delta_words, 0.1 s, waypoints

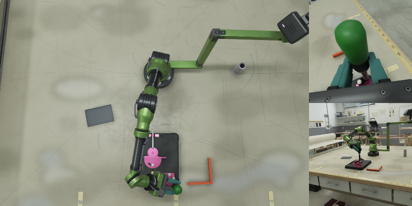R 103 1153 -171, 82 53 -22, -25 -1 -97, 36. Camera 1364, 1 98 18, 100 -1 0

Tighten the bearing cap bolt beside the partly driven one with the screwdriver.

R up 5 tipaway 1 tipleft 1 close 15
